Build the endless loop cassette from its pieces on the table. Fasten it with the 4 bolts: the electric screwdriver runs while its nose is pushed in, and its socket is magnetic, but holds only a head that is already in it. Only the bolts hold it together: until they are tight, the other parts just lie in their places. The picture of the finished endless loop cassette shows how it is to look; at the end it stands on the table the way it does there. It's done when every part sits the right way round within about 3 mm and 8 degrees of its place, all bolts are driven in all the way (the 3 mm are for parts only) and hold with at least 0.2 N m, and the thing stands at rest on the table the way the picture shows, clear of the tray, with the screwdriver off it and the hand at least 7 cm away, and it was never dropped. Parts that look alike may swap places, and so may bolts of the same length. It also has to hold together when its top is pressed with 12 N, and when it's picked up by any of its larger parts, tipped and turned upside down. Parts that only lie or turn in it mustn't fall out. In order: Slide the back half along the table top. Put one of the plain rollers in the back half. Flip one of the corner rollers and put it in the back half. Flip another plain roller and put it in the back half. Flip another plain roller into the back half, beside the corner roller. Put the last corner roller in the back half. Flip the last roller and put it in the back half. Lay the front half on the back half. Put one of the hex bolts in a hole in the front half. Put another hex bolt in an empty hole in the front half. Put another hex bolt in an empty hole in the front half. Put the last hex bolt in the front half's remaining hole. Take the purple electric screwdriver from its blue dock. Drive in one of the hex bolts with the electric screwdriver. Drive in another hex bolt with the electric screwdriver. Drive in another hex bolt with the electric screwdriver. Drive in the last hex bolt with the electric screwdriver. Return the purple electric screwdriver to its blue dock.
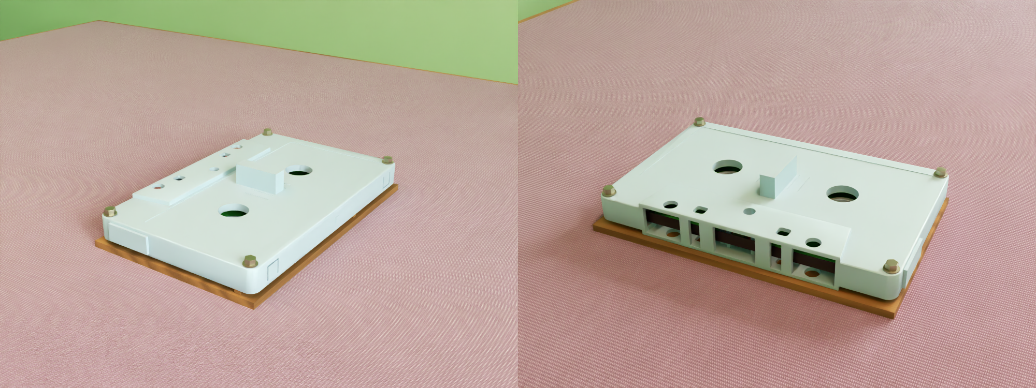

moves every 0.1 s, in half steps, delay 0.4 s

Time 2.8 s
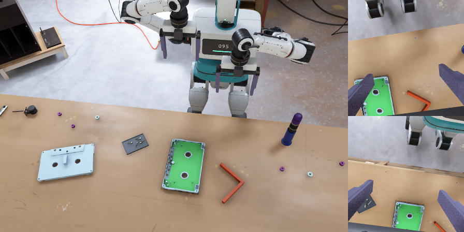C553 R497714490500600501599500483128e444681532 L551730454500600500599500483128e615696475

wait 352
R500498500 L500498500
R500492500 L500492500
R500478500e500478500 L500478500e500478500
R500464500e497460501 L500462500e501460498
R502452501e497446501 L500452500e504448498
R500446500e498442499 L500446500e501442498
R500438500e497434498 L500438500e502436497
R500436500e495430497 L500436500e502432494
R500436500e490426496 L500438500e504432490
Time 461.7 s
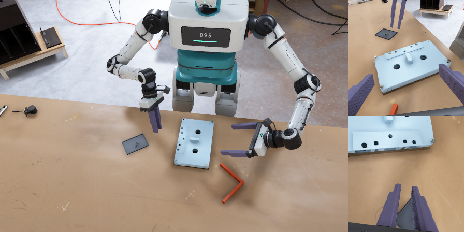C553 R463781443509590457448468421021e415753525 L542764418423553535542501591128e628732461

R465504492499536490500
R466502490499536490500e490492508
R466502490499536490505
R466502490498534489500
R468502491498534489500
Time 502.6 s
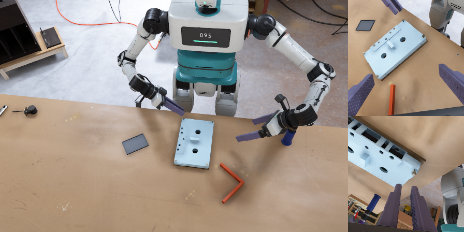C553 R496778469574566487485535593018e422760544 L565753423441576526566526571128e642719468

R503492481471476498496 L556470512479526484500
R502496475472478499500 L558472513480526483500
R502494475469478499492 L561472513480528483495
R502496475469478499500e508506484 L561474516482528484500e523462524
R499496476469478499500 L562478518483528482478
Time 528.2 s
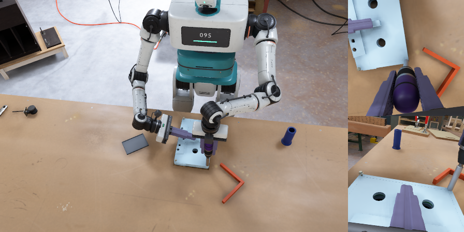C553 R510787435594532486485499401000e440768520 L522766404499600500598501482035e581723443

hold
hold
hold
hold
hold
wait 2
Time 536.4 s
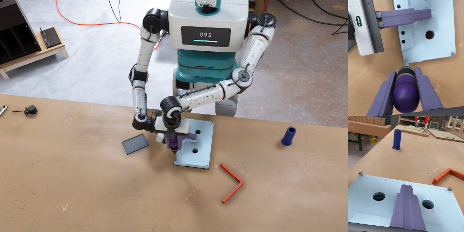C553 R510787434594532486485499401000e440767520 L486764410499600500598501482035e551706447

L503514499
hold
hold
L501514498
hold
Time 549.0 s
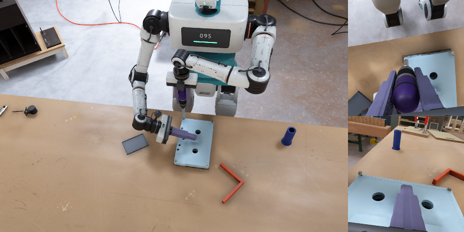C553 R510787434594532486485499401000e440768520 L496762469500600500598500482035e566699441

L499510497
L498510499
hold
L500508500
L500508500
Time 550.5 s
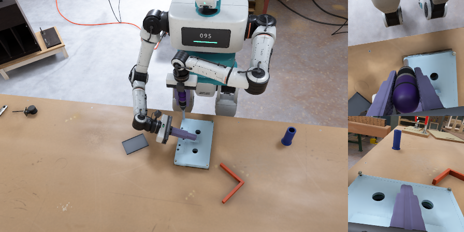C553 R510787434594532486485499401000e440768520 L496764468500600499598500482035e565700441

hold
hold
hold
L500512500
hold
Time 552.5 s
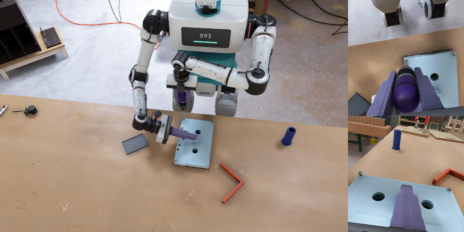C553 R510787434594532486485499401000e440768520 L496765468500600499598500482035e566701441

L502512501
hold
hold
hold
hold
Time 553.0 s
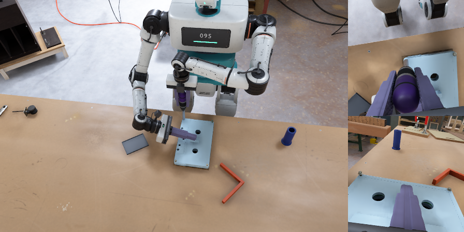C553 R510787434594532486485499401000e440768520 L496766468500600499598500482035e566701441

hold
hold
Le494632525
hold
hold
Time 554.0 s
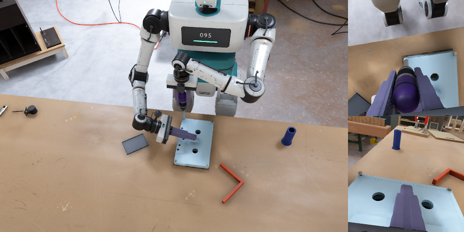C553 R510787434594532486485499401000e440768520 L497766468499600499598500482035e565717444

hold
hold
hold
hold
hold
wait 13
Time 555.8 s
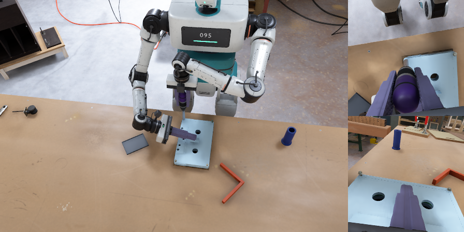C553 R510787434594532486485499401000e440768520 L497766468499600499598500482035e564717444

hold
L500496500e502488497
L502472501e501462491
L513450499e511436483
L531432496e527418480
L556450491e558418480
Re501494503 L580480487e587434482
L599498483
L605500481
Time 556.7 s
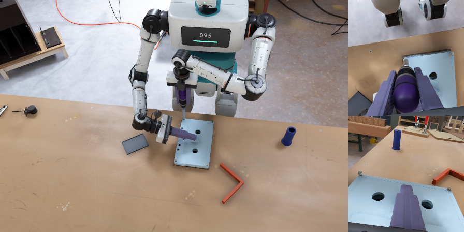C553 R510787434594532486485499401000e440768520 L498758468500600500598500482035e567705441

L596502483e601502505
Re499500502 L585512486
L557522489e562512511
Re496506502 L526530493
L507522497e506508502
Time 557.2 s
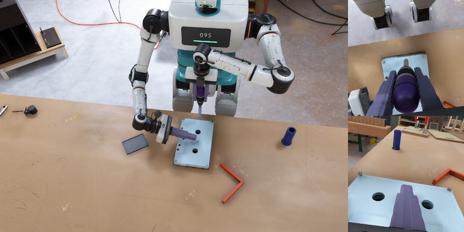C553 R510787434594532486485499401000e440767520 L522754464499600500598501482035e594697439

hold
hold
hold
hold
hold
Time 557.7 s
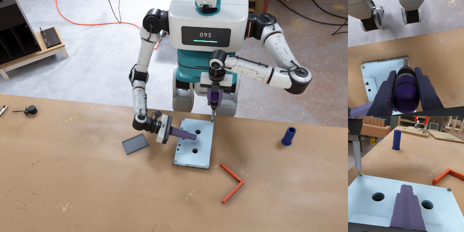C553 R510787434594532486485499401000e440768520 L532760463500600500598500482035e603700440

hold
hold
hold
hold
hold
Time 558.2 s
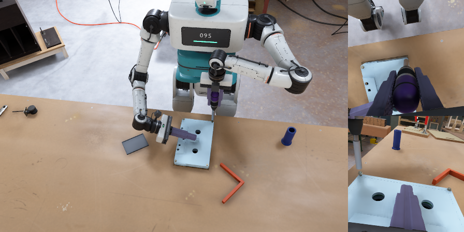C553 R510787434594532486485499401000e440768520 L532760463500600500598500482035e603700440

hold
hold
hold
hold
hold
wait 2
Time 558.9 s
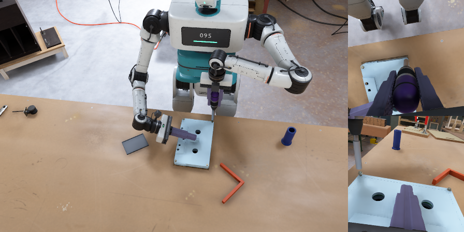C553 R510787434594532486485499401000e440768520 L532760463500600500598500482035e603700440

hold
hold
hold
hold
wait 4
L498500499
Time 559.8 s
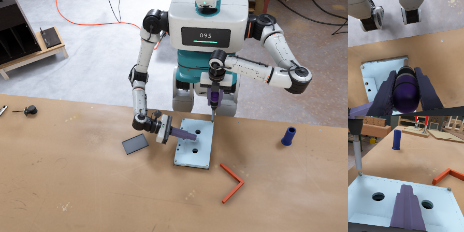C553 R510787434594532486485499401000e440768520 L532760463500600500598500482035e603700440

L498504496
L499508494
L498510496
L499512497
L498512499
L501512498
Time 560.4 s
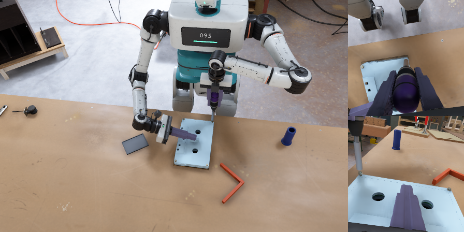C553 R510787434594532486485499401000e440768520 L532761462500600500598500482035e603701440

L501510498
L500506500
L500508500
L500508500
L500508500
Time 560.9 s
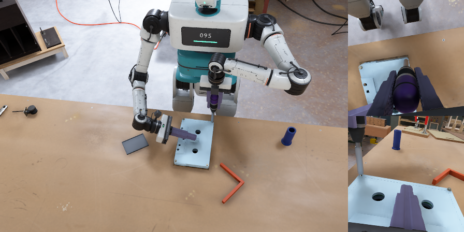C553 R510787434594532486485499401000e440768520 L532763462500600500598500482035e603702440

L500508500
L500510500
hold
hold
L500508500
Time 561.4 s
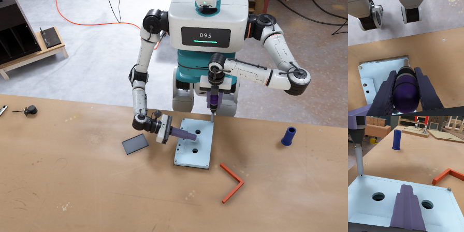C553 R510787434594532486485499401000e440768520 L532764462500600499598500482035e603703440

L501510498
hold
hold
L500510500
hold
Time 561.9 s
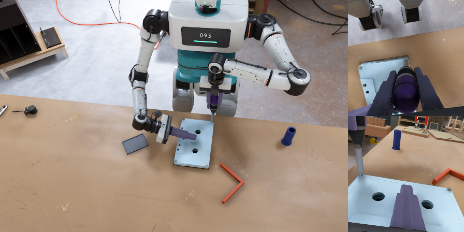C553 R510787434594532486485499401000e440768520 L532764462500600500598500482035e603703440

hold
L500510500
hold
L500510500
hold
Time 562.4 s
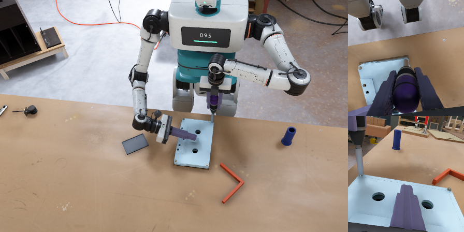C553 R510787434594532486485499401000e440768520 L532765462500600500598500482035e603703440

hold
L501510498
hold
L500510500
L500510500
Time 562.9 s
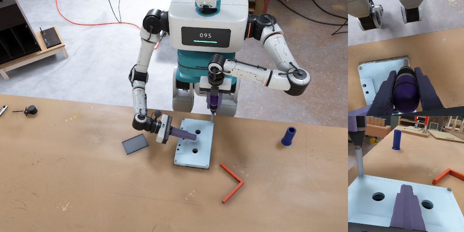C553 R510787434594532486485499401000e440768520 L532765462500600499598500482035e603703440

hold
hold
L500510500
hold
L500510500
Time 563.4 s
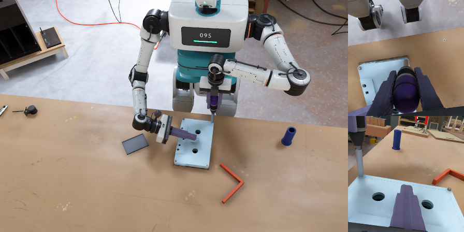C553 R510787434594532486485499401000e440768520 L532765462500600500598500482035e603703440

hold
L501510498
hold
L500510500
L500510500
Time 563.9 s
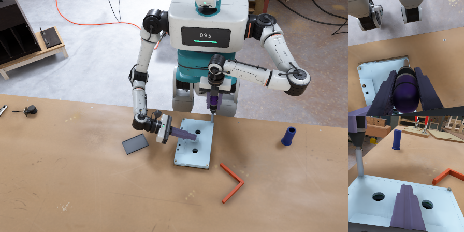C553 R510787434594532486485499401000e440768520 L532765462500600499598500482035e603703440

hold
hold
L500510500
hold
L500512500
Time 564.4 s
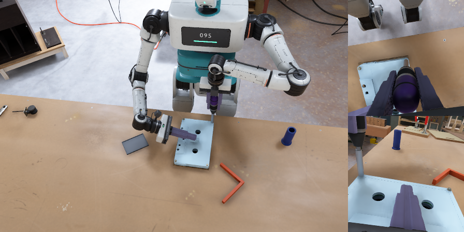C553 R510787434594532486485499401000e440768520 L532766462500600500598500482035e603704441

hold
hold
hold
hold
Le493606519
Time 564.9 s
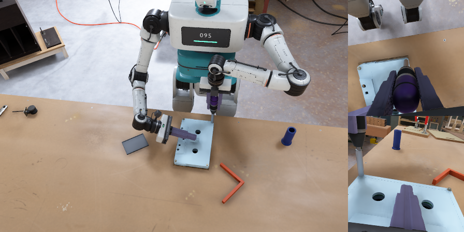C553 R510787434594532486485499401000e440768520 L532766462500600500598500482035e603704441

hold
hold
hold
hold
hold
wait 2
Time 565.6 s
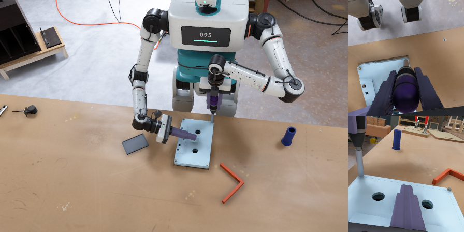C553 R510787434594532486485499401000e440767520 L532766462500600500598500482035e601716443

hold
hold
hold
hold
hold
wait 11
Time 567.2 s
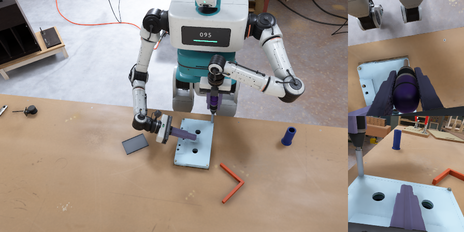C553 R510787434594532486485499401000e440767520 L532766462500600500598500482035e601716443

hold
hold
hold
hold
hold
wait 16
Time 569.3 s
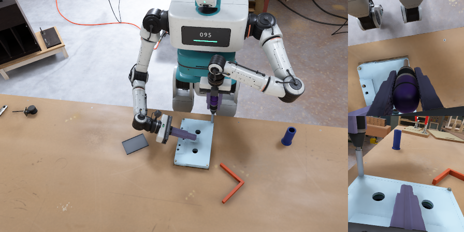C553 R510787434594532486485499401000e440767520 L532766462500600500598500482035e601716443

hold
hold
hold
hold
hold
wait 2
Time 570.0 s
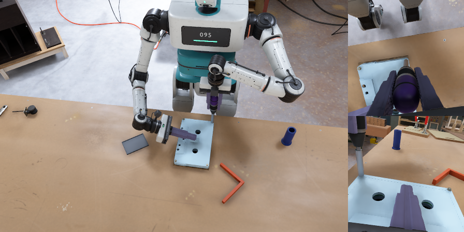C553 R510787434594532486485499401000e440767520 L532766462500600500598500482035e601716443

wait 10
L501500498e504492498
L501480498e504468493
L508456498e511440490
L520436494e524416492
Re499502502 L541440488e552414505
L569458478
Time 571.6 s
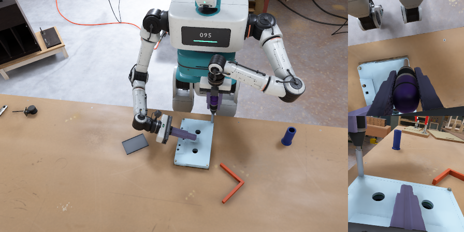C553 R510787434594532486485499401000e440768520 L532764462500600500598500482035e602713442

R495506504502500504514 L587474472
R487492506502500504506 L593482474
R465478506501500503511 L591480473
R442466508 L589478472
R425466514500500500508 L590478470e581488566
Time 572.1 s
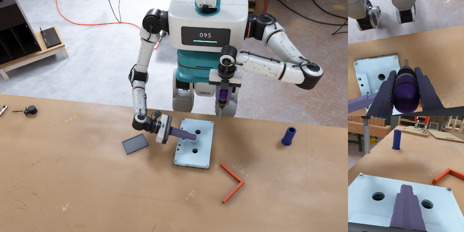C553 R509787434594532486485500401000e440768520 L546751458499600500598501482035e619698446

R415470514e458482514 L594480472
R410474514500500500509 L594482472e569492575
R411474517 L592482471
R412470515500500500510e459478509 L592482468
R414472516 L594488472
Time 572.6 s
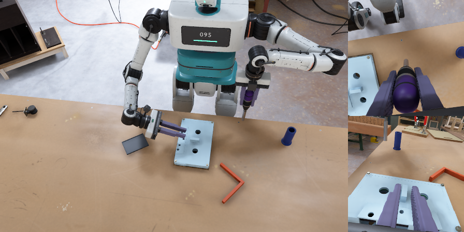C553 R493779437593533485485499401020e431763523 L571746450499600500598501482035e643697463

R420470513500498500507 L594492472
R429472511 L595496473
R442478508500500500504 L591502473
R456484505500500500500 L580504475
R473492504 L565506480
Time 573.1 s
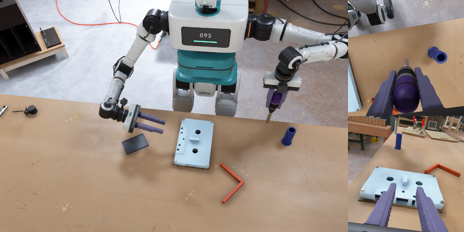C553 R469771441593534485485499401046e419757526 L596743442499600500598501482035e656696483

L547506485
L529506492
L511502498
L501498498
R500500500
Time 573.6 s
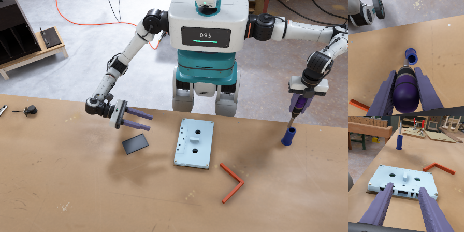C553 R459767443593534486485499401050e415754526 L616744436499600500598501482035e660696494

hold
hold
hold
hold
hold
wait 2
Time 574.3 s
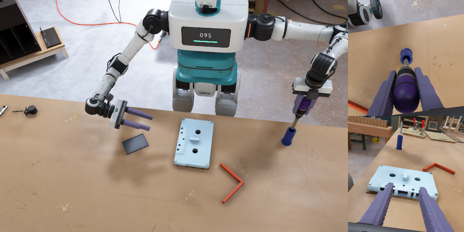C553 R459767443593533486485500401050e415754526 L617744436500600500598500482035e660696494

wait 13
L500506500
L502524501
L503542502
L502552501
L500556500
L499558502
L500558500
L503556499
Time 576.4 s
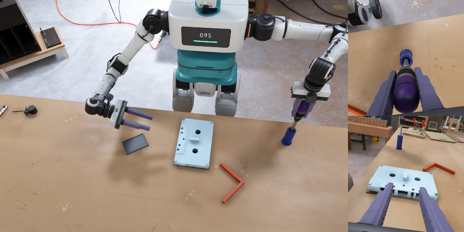C553 R459767443593534486485500401050e415754526 L618753436500600500598500482035e661696496

L503548499
L502536501
L500522500
hold
hold
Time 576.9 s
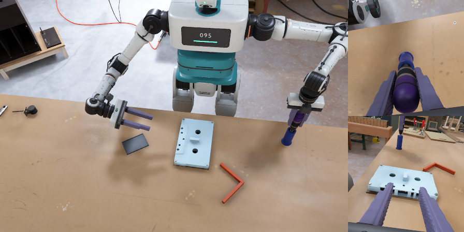C553 R459767443593534486485500401050e415754526 L618769436500600500598500482035e661697497

hold
hold
hold
hold
L503504499500500500521
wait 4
L500502500
L497492501
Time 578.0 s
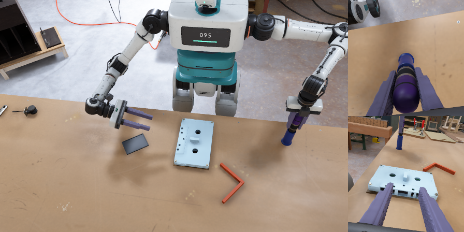C553 R459767443593533486485500401050e415754526 L618771436499600500598501482035e661697497

L497472501
L498448499
L500426500
L502412501
L499410502
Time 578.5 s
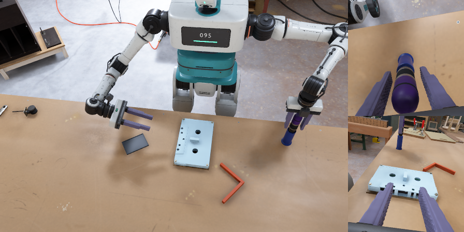C553 R459767443593533486485500401050e415754526 L618771436499600500598501482056e661697497

L497418501
L499438502
L500460500
L500480500
hold
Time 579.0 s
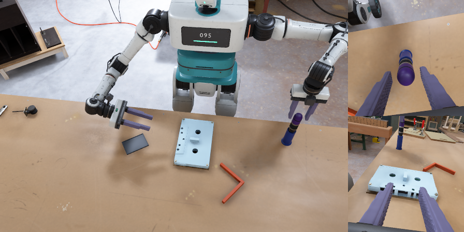C553 R459767443593533486485500401050e415754526 L618749436499600500598501482056e661696496

hold
hold
hold
hold
hold
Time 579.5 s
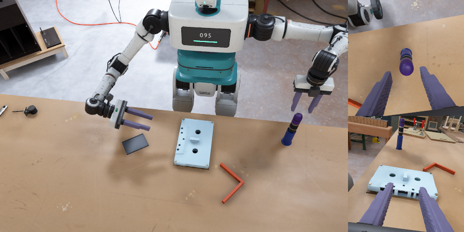C553 R459767443593533486485500401050e415754526 L618742436499600500598501482056e660696494

hold
hold
hold
hold
hold
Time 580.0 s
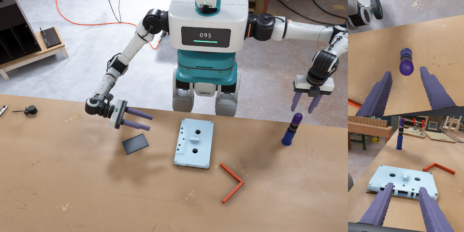C553 R459767443593533486485500401050e415754526 L618742436499600500598501482056e660696494

hold
hold
hold
hold
hold
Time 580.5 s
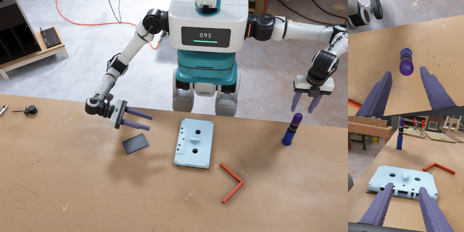C553 R459767443593533486485500401050e415754526 L618742436499600500598501482056e660696494

done
